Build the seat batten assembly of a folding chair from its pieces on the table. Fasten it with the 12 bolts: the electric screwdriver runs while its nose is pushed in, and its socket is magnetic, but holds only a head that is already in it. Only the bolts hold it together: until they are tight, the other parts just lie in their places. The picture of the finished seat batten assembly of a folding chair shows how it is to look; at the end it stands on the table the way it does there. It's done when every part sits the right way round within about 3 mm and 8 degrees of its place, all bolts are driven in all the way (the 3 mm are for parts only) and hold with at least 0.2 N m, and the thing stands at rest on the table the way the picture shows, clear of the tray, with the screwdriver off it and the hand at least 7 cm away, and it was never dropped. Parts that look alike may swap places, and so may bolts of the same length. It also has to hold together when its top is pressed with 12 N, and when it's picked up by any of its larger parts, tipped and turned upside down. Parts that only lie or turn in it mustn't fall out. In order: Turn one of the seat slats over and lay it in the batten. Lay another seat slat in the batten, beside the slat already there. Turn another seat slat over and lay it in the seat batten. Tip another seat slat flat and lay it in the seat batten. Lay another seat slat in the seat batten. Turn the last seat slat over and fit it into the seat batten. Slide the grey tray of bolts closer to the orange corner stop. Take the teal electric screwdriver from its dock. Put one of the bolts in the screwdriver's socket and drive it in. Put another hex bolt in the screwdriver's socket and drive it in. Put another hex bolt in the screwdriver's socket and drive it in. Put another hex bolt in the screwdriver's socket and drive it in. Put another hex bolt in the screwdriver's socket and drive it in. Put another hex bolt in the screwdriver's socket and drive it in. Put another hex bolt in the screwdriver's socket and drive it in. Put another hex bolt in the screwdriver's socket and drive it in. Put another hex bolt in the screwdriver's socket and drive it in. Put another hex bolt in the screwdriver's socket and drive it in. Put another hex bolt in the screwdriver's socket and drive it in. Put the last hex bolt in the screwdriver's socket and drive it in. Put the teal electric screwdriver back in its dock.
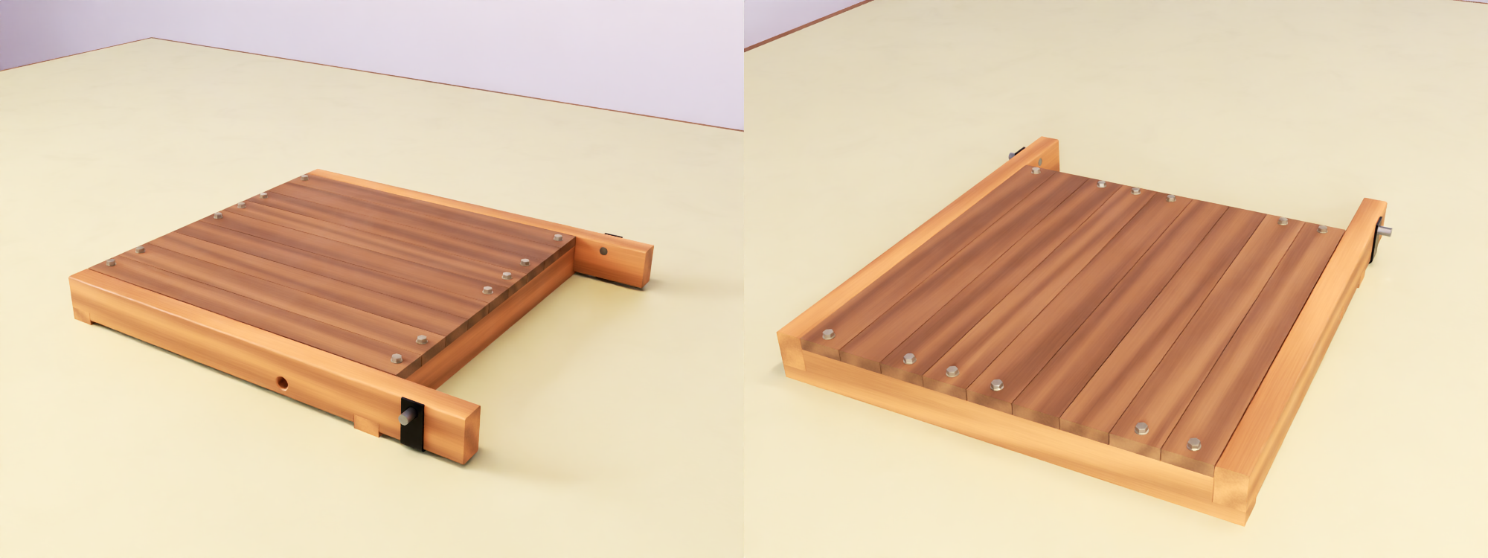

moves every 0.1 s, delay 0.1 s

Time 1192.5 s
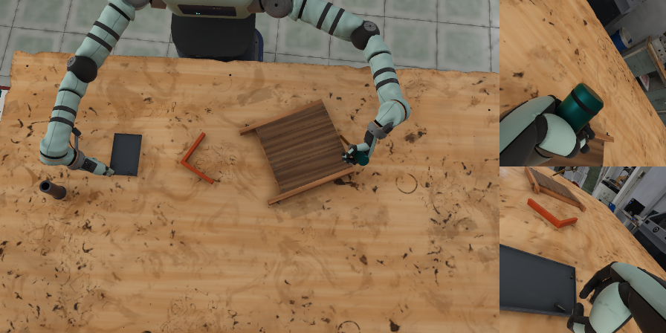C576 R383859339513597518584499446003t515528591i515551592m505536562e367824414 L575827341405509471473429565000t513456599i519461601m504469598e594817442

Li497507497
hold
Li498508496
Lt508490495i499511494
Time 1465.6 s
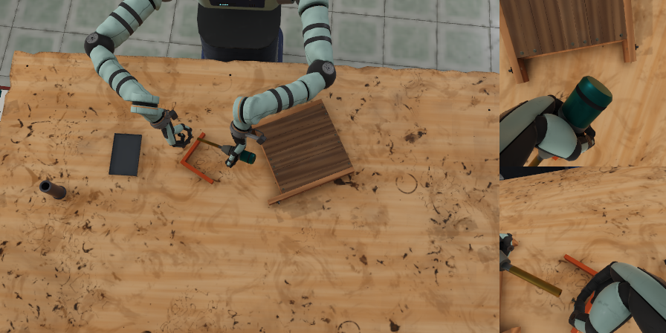C576 R455839362577561520474558423000t515532590i516542592m505536558e383814429 L487831337453538420481407467000t513464602i519458604m504465599e557813405

hold
hold
hold
hold
hold
hold
Lm498513489
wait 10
Ri501498498
hold
hold
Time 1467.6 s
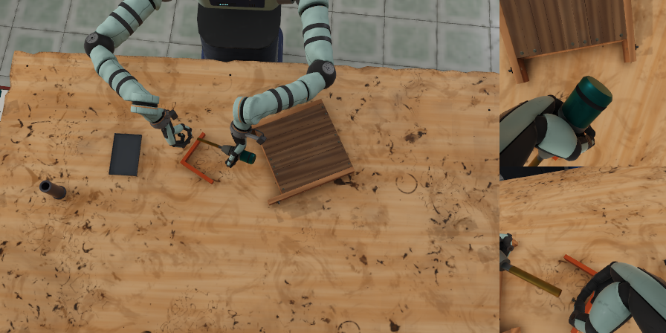C576 R455839362577561520474558423000t515532590i517542591m505536558e383814429 L487831337453538420481407467000t513464602i519458604m504465599e557813405

Ri500498499
hold
hold
hold
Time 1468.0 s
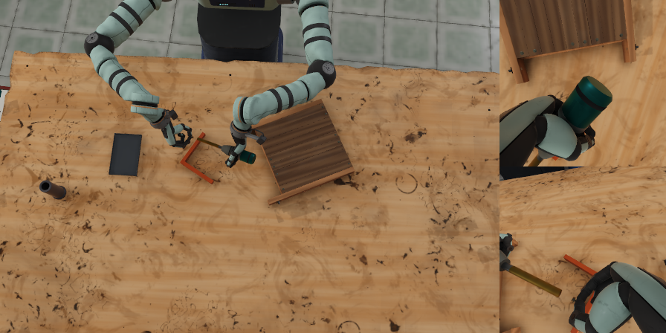C576 R455839362577561520474558423000t515532590i516542592m505536558e383814429 L487831337453538420481407467000t513464602i519458604m504465599e557813405

hold
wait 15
R504496500
R507495498
R508496498
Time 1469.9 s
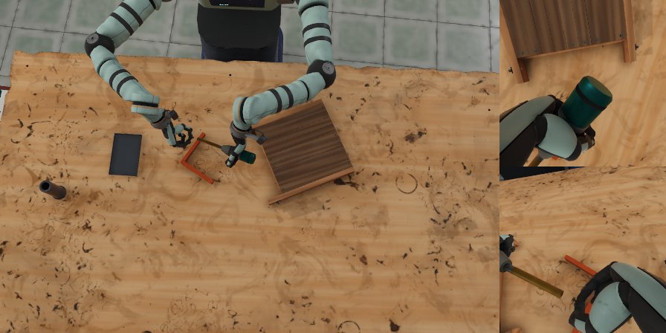C576 R456838361577561520474558423000t515532590i516542592m505536558e384814428 L487831337453538420481407467000t513464602i519458604m504465599e557813405

R507497498
R504497499
R503497500
hold
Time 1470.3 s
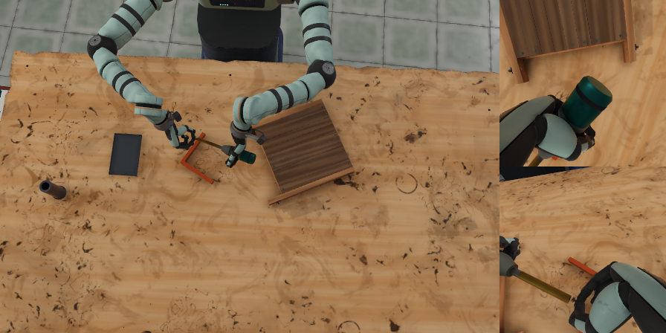C576 R459838360577561520474558423000t515532590i516542592m505536558e386814426 L487831337453538420481407467000t513464602i519458604m504465599e557813405

R502499501
R502499502
hold
R501499502
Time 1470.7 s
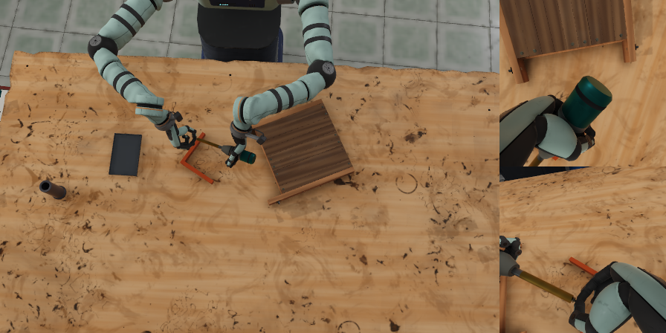C576 R459838360577561520474558423000t515532590i516542592m505536558e386814426 L487831337453538420481407467000t513464602i519458604m504465599e557813405

R501500502
hold
R501499502
hold
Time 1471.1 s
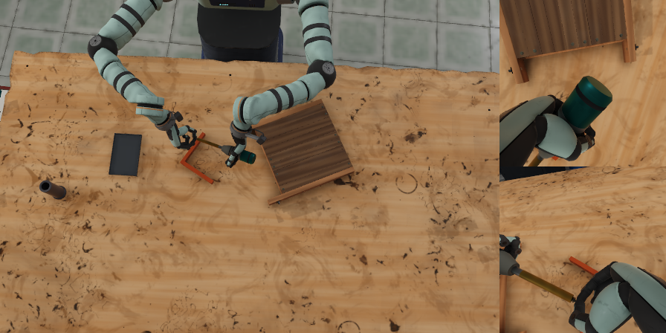C576 R459838360577561520474558423000t515533590i516542592m505536558e386814426 L487831337453538420481407467000t513464602i519458604m504465599e557813405

R501498502500500501500
R501497501501498503500
R501496500501497505500
R502496500502496506500
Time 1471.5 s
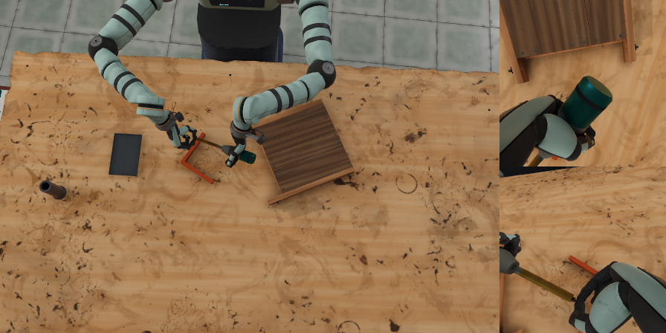C576 R459838360574564522474558423000t515533590i516542592m505536558e388813425 L487831337453538420481407467000t513464602i519458604m504465599e557813405

R501496500502494508500
R501496500502494508500
R501496500502494508500
R502497500502494508500
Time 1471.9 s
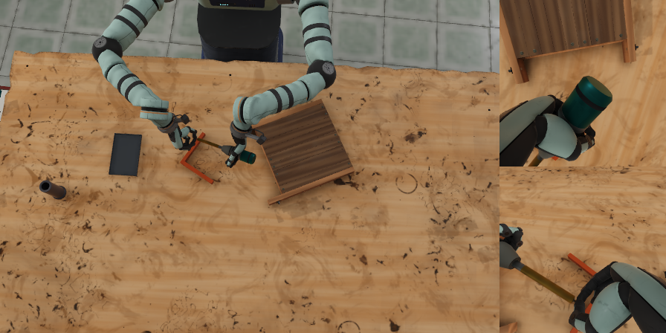C576 R459838360563571531474558422000t515532590i516542592m505536558e393809422 L487831337453538420481407467000t513464602i519458604m504465599e557813405

R501496500502495507500
R501496500502496507500
R501497500501496507500
R502497501501496506500
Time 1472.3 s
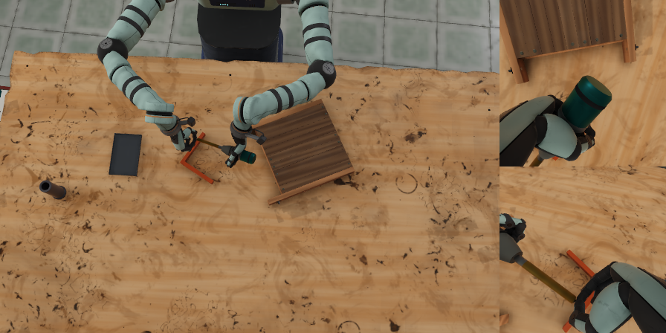C576 R459837359553576538473557422000t515532590i516542592m505536558e398806419 L487831337453538420481407467000t513464602i519458604m504465599e557813405

R501497501501496505500
R500497501
hold
Lt495481491
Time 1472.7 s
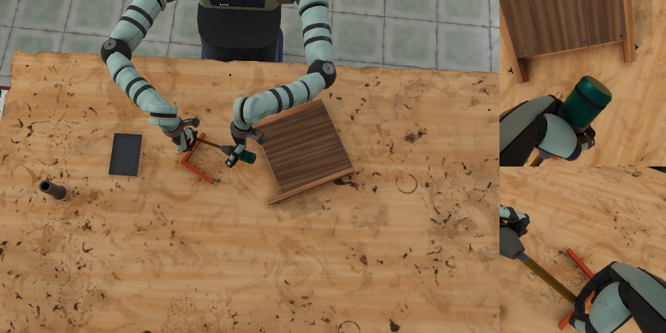C576 R458837359548578540474557422000t515532590i516542592m505536558e400805418 L487831337453538420482407467000t513464602i519458604m504465599e557813405

hold
R500499502499503496500
R498500504498506492500
R494501506497507491500
R491501507497507491500
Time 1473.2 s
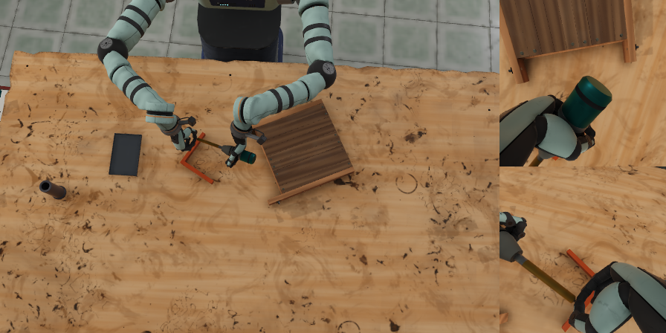C576 R458837360558574534473557422000t515532591i516543592m505536558e394808421 L487831337453538420482407467000t512464603i519458604m504465599e557813405

R490501507498506492500
R492501505498504493500
R496500503
hold
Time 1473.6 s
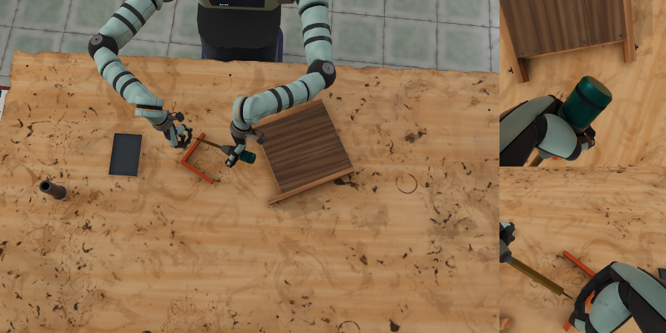C576 R455838362567569528474557422000t515533590i516542591m505536558e387811425 L487831337453538420481407467000t513464603i519458604m504465599e557813406

hold
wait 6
R500498502
hold
hold
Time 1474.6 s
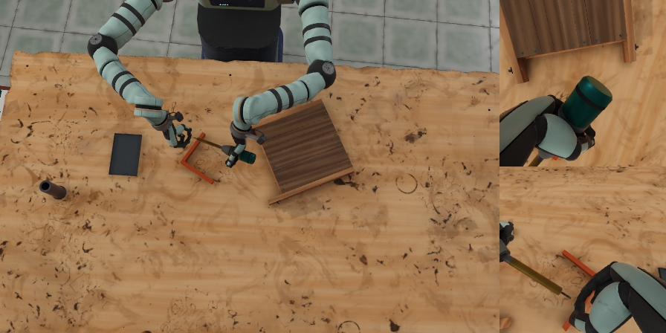C576 R454838362567569528474557422000t515533590i516542591m505536558e387811426 L487831337453538420481407467000t513464603i519458604m504465599e557813405

hold
hold
hold
hold
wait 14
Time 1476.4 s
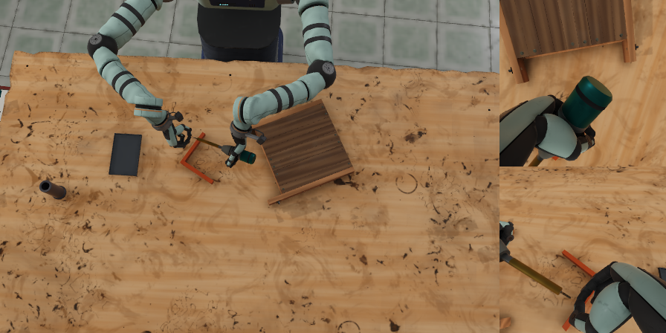C576 R454838362567569528474557422000t515533590i516542591m505536558e387811426 L487831337453538420481407467000t513464603i519458604m504465599e557813405

hold
hold
hold
hold
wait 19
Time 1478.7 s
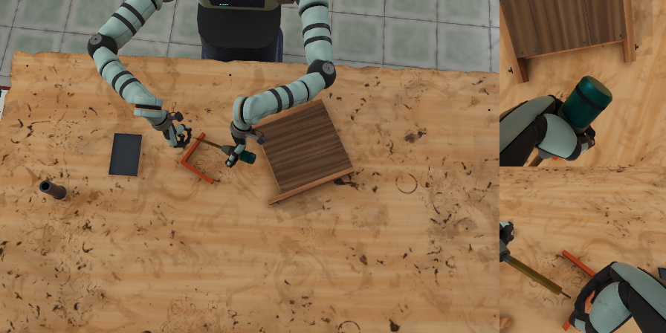C576 R454838362567569528474557422000t515533590i516542591m505536558e387811426 L487831337453538420481407467000t513464603i519458604m504465599e557813405

hold
hold
hold
hold
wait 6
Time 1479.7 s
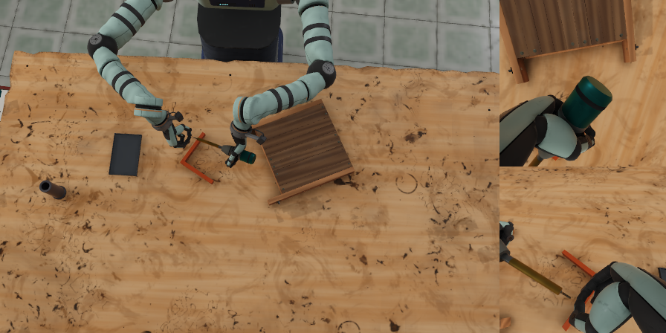C576 R454838362567569528474557422000t515533590i516542591m505536558e387811426 L487831337453538420481407467000t513464603i519458604m504465599e557813405

hold
hold
hold
hold
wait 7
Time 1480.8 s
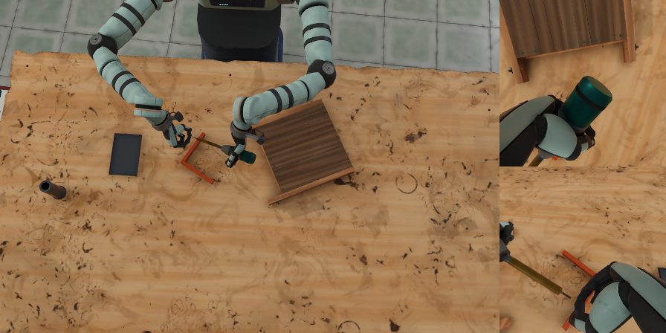C576 R454838362567569528474557422000t515533590i516542591m505536558e387811426 L487831337453538420481407467000t513464603i519458604m504465599e557813405

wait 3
R500498501
R493500504 L504497500
R485503507 L509496499500501499500
R481504510 L515495498499504499500
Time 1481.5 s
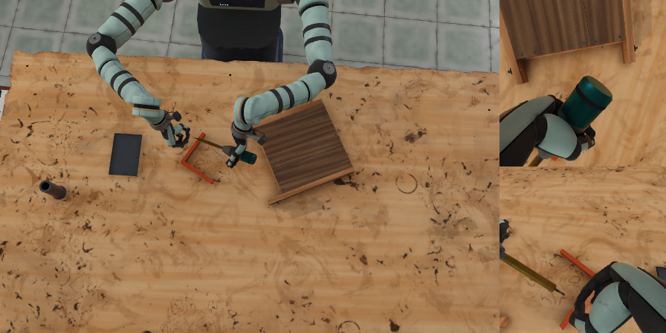C576 R451840363567569528474557422000t515533590i516542591m505536558e385811428 L488830336452538421481407468000t513464603i519458604m504465599e558812406

R482503510 L520494497498506498500
R489502507 L526494497496509497500
L530495498495513496500
R501498502 L530496499495515496500
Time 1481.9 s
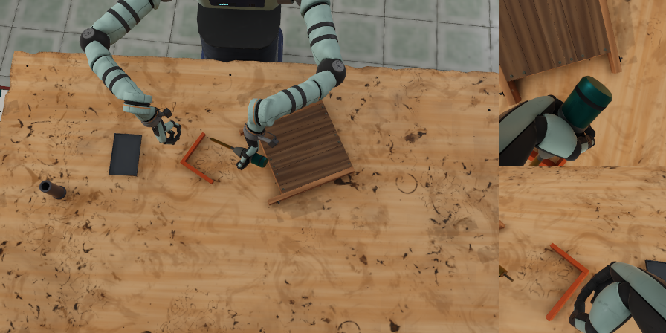C576 R446841366567569528474557422000t515533590i516542591m505536558e381812431 L499829335443536426473407476000t513464603i519458604m504465599e568813407

L529497501494516495500
L529496501493516495500
L528496501494516495500
L528496501494517494500
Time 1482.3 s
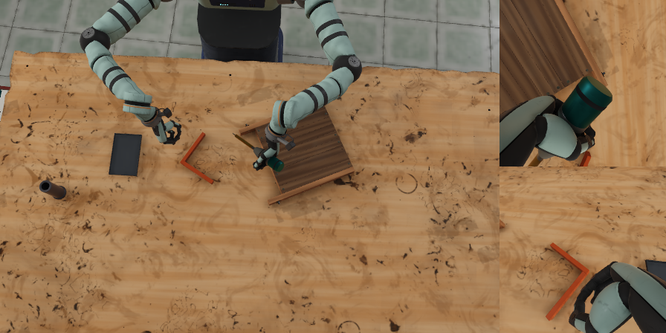C576 R446841366567569528474557422000t515533590i516542591m505536558e381812431 L511828335429534439462408494000t512464603i519458604m504465599e580813412

L528496501493517494500
L527496501494516495500
L527496501494516495500
L526495501493517495500
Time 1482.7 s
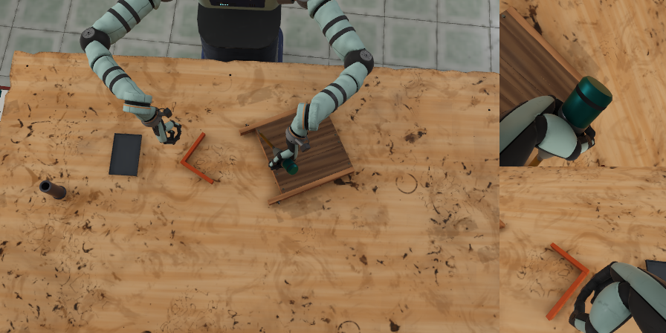C576 R446841366567569528474557422000t515533590i516542591m505536558e381812431 L523828335418535455455412514000t512464603i519458604m504465599e589813416

L526495501493517495500
L527495501494516494500
L527495500494516494500
L526496500493517495500
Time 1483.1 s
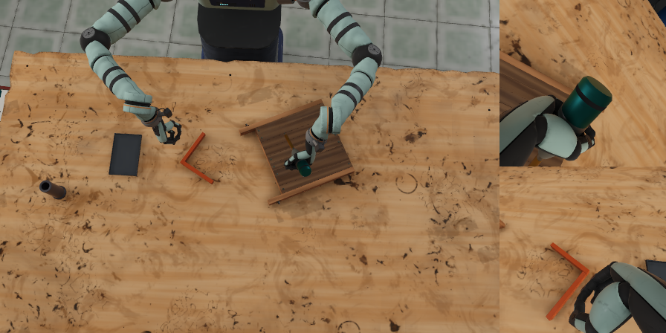C576 R446841366567569528474557422000t515533590i516542591m505536558e381812431 L534826335411538474455418534000t512464603i519458604m504465599e594811420

L526496501493517495500
L526496501494516494500
L526495501493516494500
L526495501493517494500
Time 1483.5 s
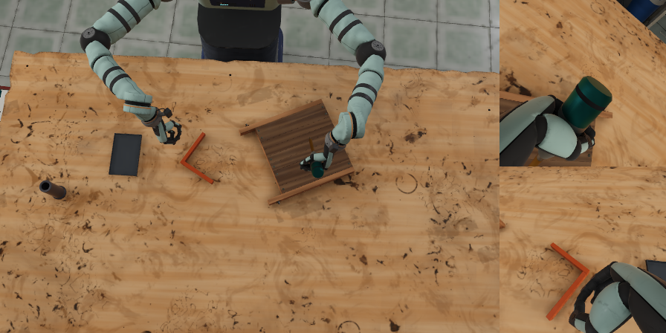C576 R446841366567569528474557422000t515533590i516542591m505536558e381812431 L546826335410543492460425553000t512464603i519458604m504465599e596810421

L525495501493517494500
L523498501494515495500
L520502501495513496500
L515506501496510496500
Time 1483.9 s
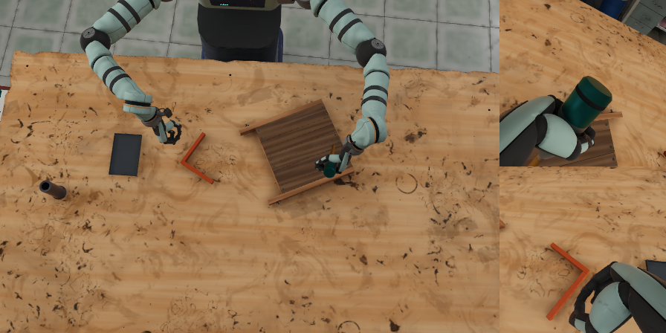C576 R446841366567569528474557422000t515533590i516542591m505536558e381812431 L557826335413549509470433568000t512464603i519458604m504465599e595807420

L510509502497507497500
L505510502498503498500
L502509502
L500505503
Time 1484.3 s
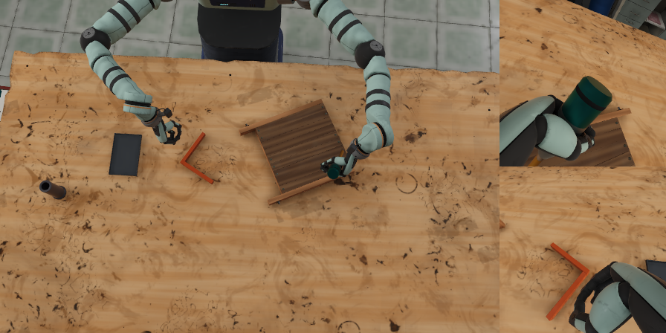C576 R446841366567569528474557422000t515533590i516542591m505536558e381812431 L560832335415551513472436572000t512464603i519458604m504465599e595809420

L499501503
hold
hold
hold
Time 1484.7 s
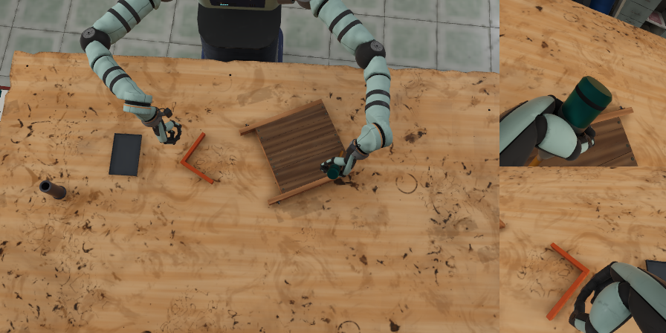C576 R446841366567569528474557422000t515533590i516542591m505536558e381812431 L560832335415551513472436572000t512464603i519458604m504465599e595810421

hold
hold
hold
hold
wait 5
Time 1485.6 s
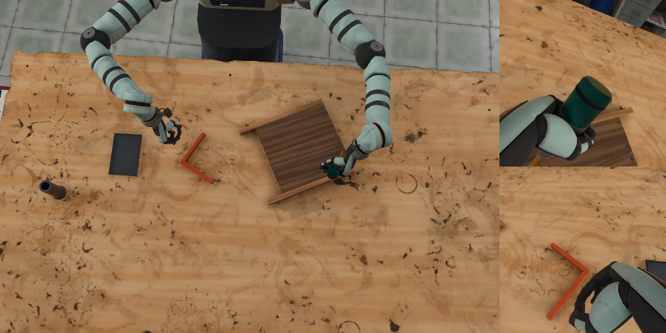C576 R446841366567569528474557422000t515533590i516542591m505536558e381812431 L560832335415551513472436572000t512464603i519458604m504465599e595810421

hold
hold
hold
hold
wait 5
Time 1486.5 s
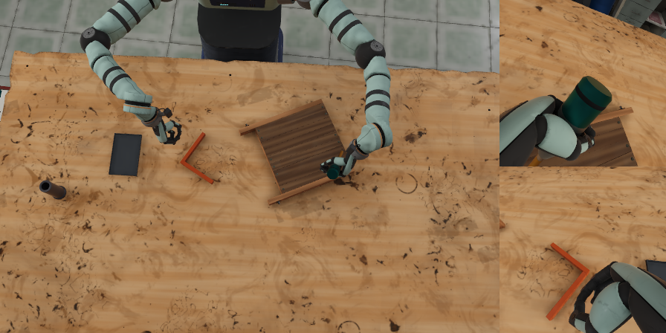C576 R446841366567569528474557422000t515533590i516542591m505536558e381812431 L560832335415551513472436572000t512464603i519458604m504465599e595810421

hold
hold
hold
hold
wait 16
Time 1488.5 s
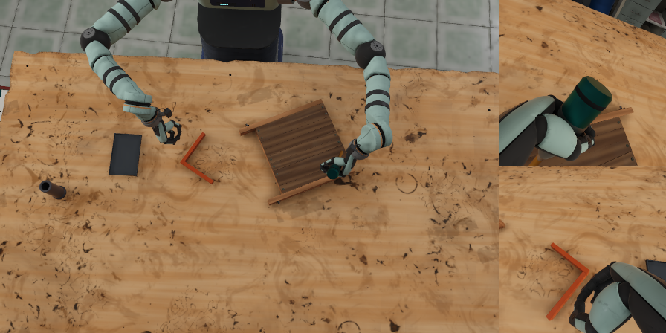C576 R446841366567569528474557422000t515533590i516542591m505536558e381812431 L560832335415551513472436572000t512464603i519458604m504465599e595810421

hold
hold
hold
hold
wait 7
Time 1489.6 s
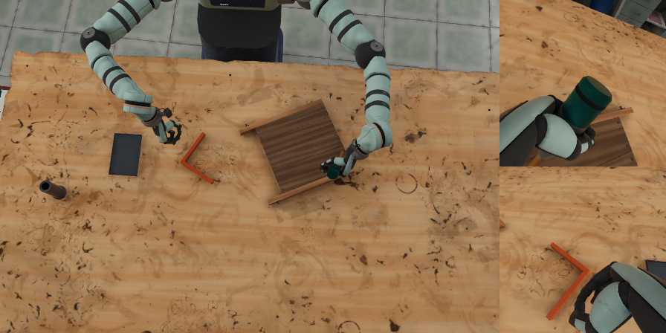C576 R446841366567569528474557422000t515533590i516542591m505536558e381812431 L560832335415551513472436572000t512464603i519458604m504465599e595810421

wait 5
L499499502
L499500504
L500502505
L500502505500501500500
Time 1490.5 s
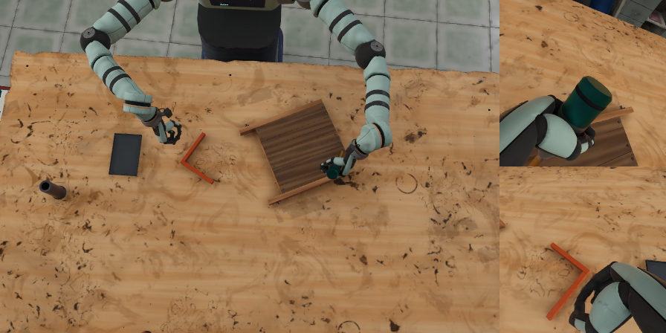C576 R446841366567569528474557422000t515533590i516542591m505536558e381812431 L560833336415552513472436572000t512464603i519458604m504465599e596811421

L500502505
L501502504
L501501504
L500500504
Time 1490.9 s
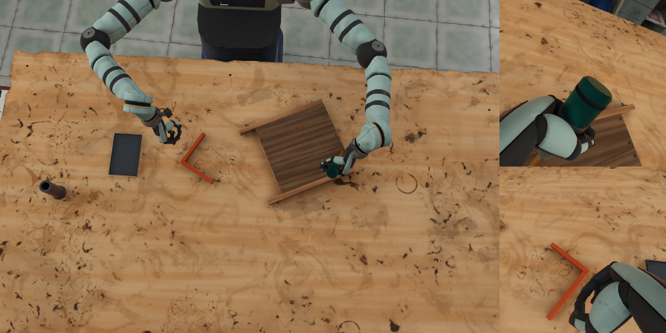C576 R446841366567569528474557422000t515533590i516542591m505536558e381812431 L560835337415551514473436572000t512464603i519458604m504465599e597812422

L500500503
L501500503
L501500502
hold
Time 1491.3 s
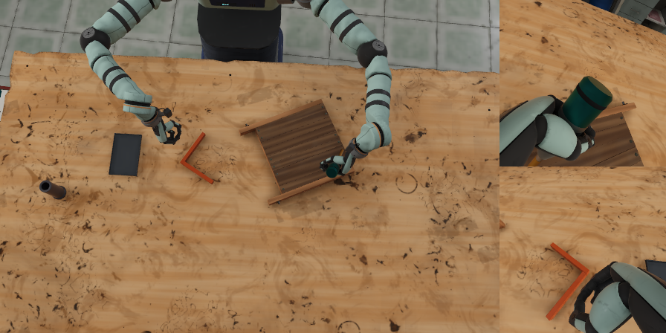C576 R446841366567569528474557422000t515533590i516542591m505536558e381812431 L560836338415551514473436572000t512464603i519458604m504466599e598812423

hold
hold
hold
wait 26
L499496502
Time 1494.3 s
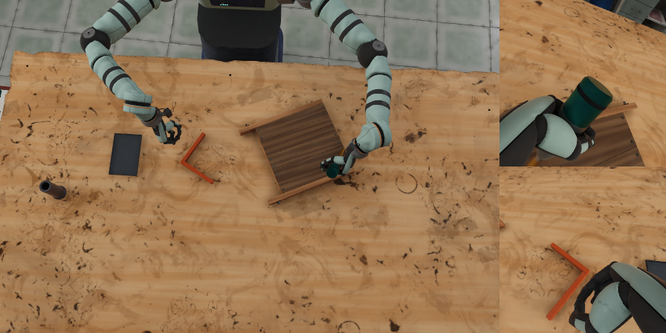C576 R446841366567569528474557422000t515533590i516542591m505536558e381812431 L561836338415551514473436572000t512464603i519458604m504466599e598812423

L498493500
L497490498
L497490497
L497491498499500499500
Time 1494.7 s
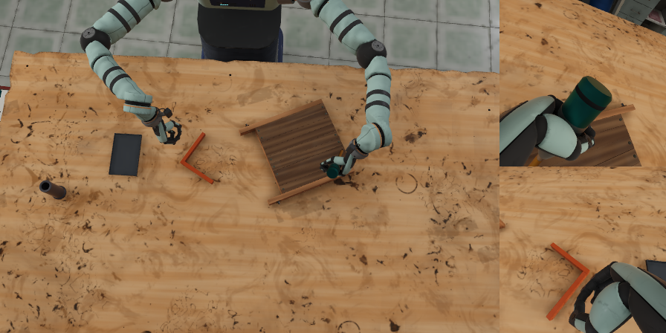C576 R446841366567569528474557422000t515533590i516542591m505536558e381812431 L560834336415551514473436572000t512464603i519458604m504466599e596810421

hold
hold
L499498502
hold
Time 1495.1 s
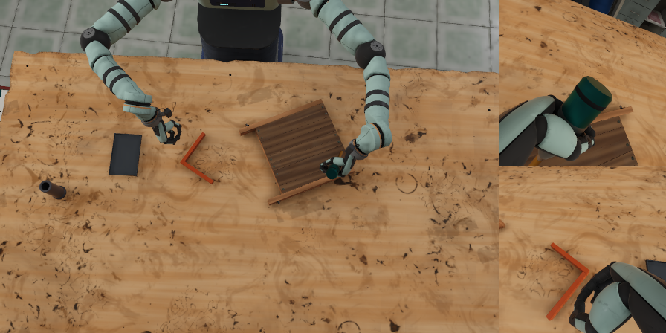C576 R446841366567569528474557422000t515533590i516542591m505536558e381812431 L559833336416552514473436572000t512464603i519458604m504466599e595810421

hold
Lt494480490
hold
hold
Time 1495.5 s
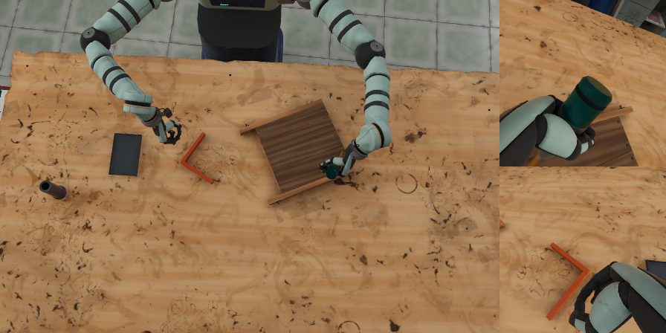C576 R446841366567569528474557422000t515533590i516542591m505536558e381812431 L559833336416552514473436572000t512464603i519458604m504466599e595810421

hold
hold
hold
hold
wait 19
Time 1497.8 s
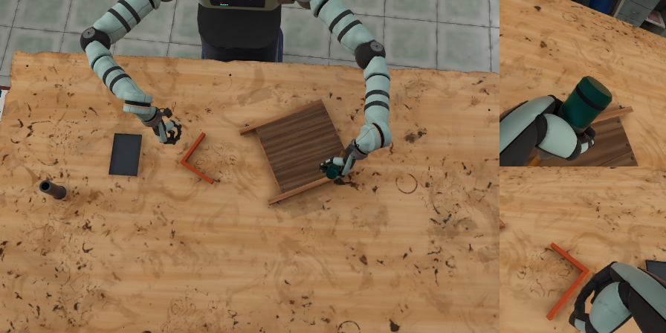C576 R446841366567569528474557422000t515533590i516542591m505536558e381812431 L559833336416552514473436572000t512464603i519458604m504466599e595810421

L500499504
L500502505
L500503505
L500503506
L501502505
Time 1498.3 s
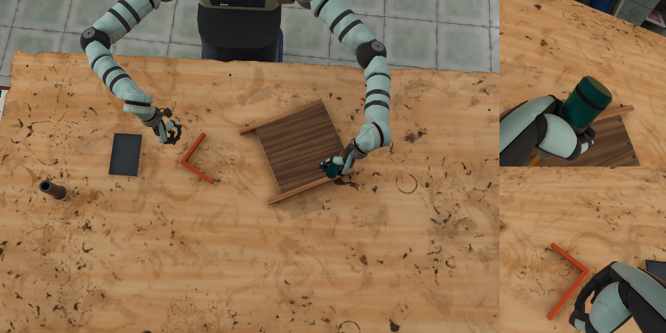C576 R446841366567569528474557422000t515533590i516542591m505536558e381812431 L559835337416552514473436572000t512464603i519458604m504466599e597811422

L501501504500500500500
L501501504
L501500503
hold
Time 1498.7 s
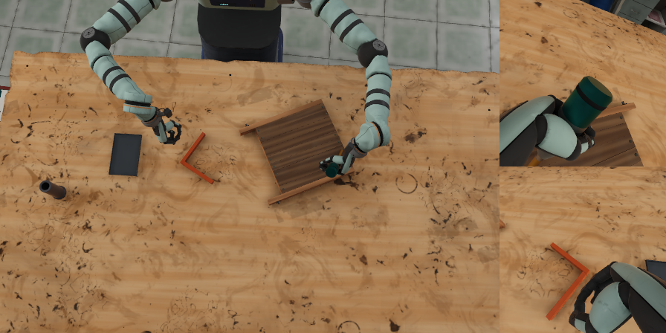C576 R446841366567569528474557422000t515533590i516542591m505536558e381812431 L560836338415552514473436572000t512464603i519458604m504466599e598812423

hold
hold
hold
hold
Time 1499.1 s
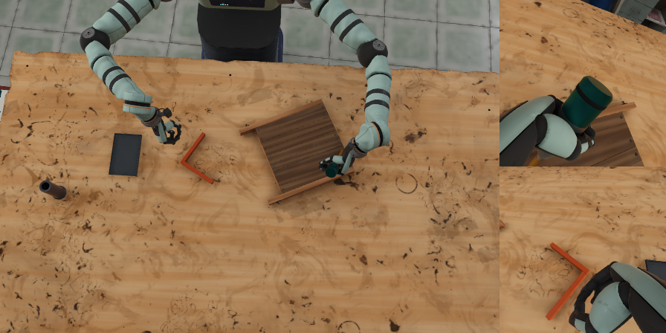C576 R446841366567569528474557422000t515533590i516542591m505536558e381812431 L560836338416552514473436572000t512464603i519458604m504466599e598812423

hold
hold
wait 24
Lm499512490
L502497504498500501500
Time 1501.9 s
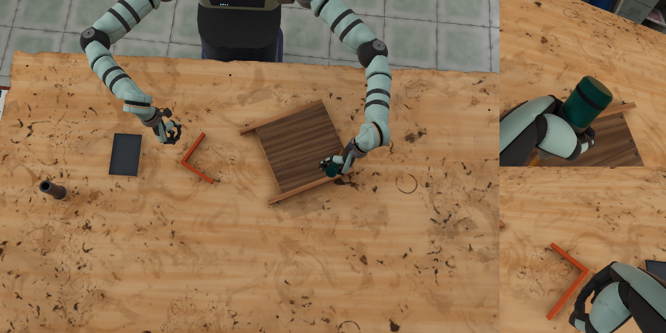C576 R446841366567569528474557422000t515533590i516542591m505536558e381812431 L560836338416552514473436572000t512464603i519458604m504466599e598812423

L505494508494500504500
L507490512490499507500e517514517
L509487515487499508500
L510486517485500509500
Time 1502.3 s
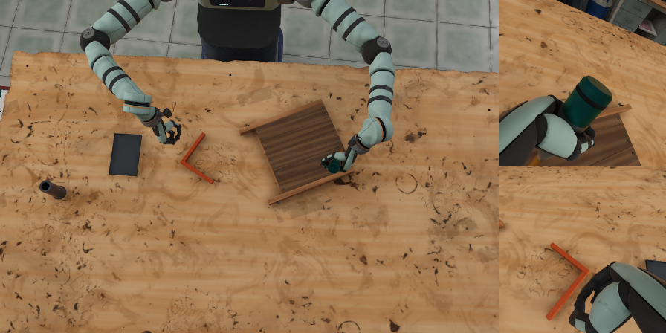C576 R446841366567569528474557422000t515533590i516542591m505536558e381812431 L562833341412548508477443579000t512464603i519458604m504466599e606816430

R500499501 L510487518485500510500
L510489518485500510500
L511491518485500510500
L511493519486500510500
